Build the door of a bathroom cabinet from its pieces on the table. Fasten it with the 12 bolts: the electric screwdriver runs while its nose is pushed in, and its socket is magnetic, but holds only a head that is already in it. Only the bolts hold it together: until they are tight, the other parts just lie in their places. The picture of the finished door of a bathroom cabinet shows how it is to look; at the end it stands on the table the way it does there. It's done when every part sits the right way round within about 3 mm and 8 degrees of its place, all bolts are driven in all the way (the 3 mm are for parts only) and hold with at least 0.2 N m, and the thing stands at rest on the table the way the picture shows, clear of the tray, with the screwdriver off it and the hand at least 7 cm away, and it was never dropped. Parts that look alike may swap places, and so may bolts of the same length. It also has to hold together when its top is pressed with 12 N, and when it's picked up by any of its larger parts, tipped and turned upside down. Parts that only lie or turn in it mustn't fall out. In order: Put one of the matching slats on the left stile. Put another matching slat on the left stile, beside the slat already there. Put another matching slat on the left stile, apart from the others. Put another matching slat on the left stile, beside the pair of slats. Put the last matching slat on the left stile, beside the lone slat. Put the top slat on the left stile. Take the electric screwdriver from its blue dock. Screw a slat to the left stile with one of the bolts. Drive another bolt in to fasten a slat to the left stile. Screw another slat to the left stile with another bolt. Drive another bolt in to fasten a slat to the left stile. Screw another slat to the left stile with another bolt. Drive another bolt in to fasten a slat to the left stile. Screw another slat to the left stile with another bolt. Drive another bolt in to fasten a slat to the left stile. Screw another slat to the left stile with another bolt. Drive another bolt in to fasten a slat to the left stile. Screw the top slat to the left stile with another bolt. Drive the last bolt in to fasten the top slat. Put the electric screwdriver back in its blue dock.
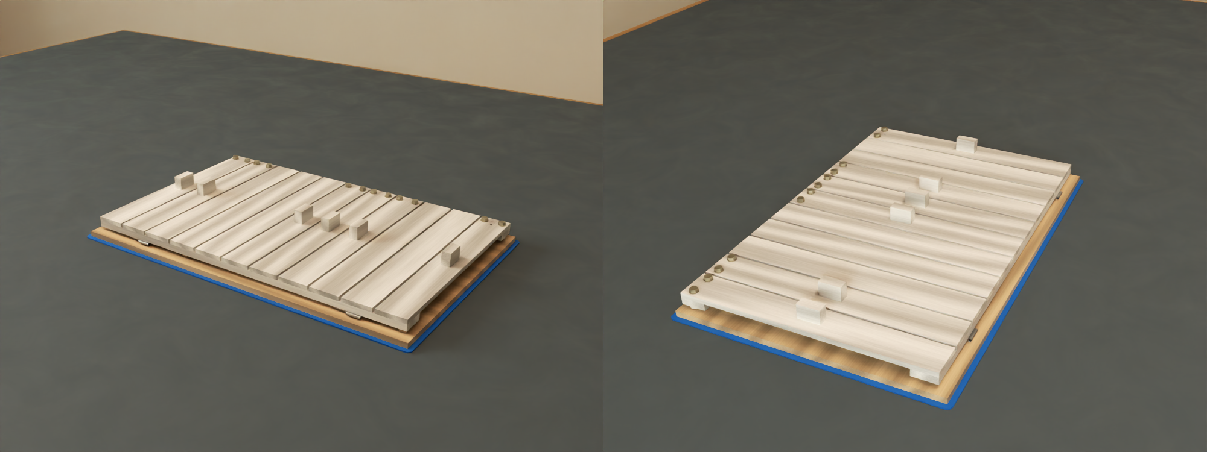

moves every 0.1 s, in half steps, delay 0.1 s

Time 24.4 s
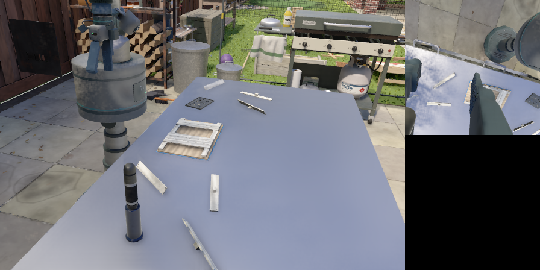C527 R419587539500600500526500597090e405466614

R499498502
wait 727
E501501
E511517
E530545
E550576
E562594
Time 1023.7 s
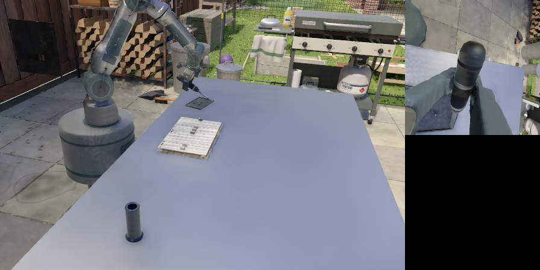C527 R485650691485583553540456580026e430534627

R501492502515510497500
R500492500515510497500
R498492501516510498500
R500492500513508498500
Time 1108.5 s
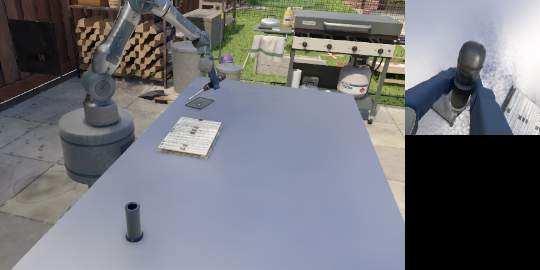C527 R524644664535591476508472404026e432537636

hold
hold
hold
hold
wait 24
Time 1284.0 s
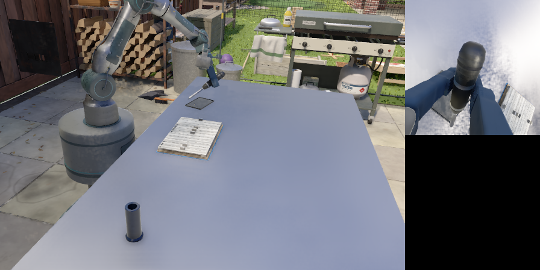C527 R523642664538587468503465406026e431537638

R490478443501538492500
R486480440501538492500
R480482443498538492500
R476482444498538492500
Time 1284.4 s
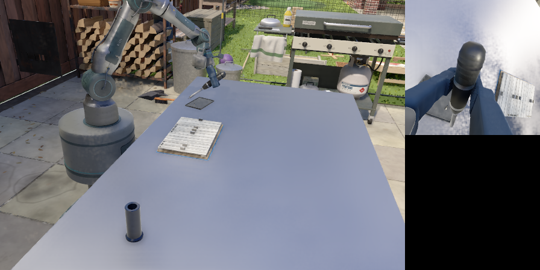C527 R522638653534585460476466409026e430536635

R473480446499540492500
R470480446498540492500
R471480448498540492500
R472482449496538493500
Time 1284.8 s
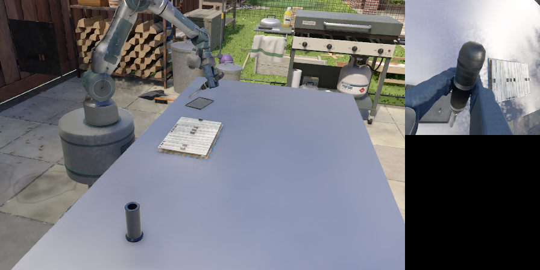C527 R517635642526583451450468420026e429534632

R468480451497538492500
R463480452496538493500
R459482456496540493500
R460486460495540496500
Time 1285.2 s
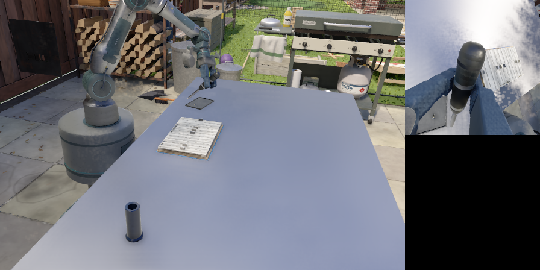C527 R511632632516580443428470437026e428533630

R459486464494538495500
R459484464494538494500
R458484465494538494500
R457484469494540495500
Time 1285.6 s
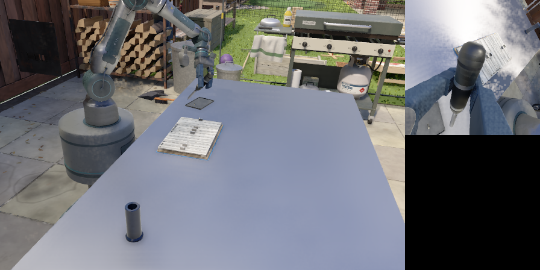C527 R503630624503578437413471461026e427532628

R455486472493540495500
R451484475493538496500
R450484478493538496500
R450486482492538497500
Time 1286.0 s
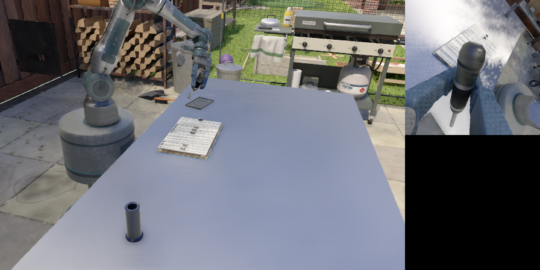C527 R494627618487575435404474488026e427532626

R455488486492540499500
R458488487492540500500
R459490490492540498500
R457492494492538499500
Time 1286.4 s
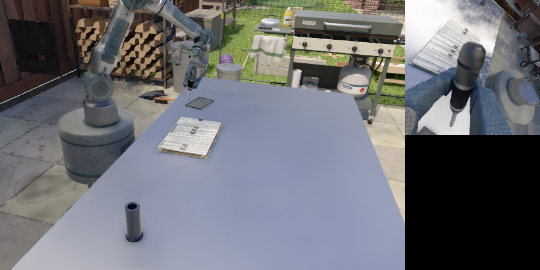C527 R485625615470571436405475517026e428532625

R458490496492538500500
R460488497492538500500
R462488501492540501500
R464488502494540501500
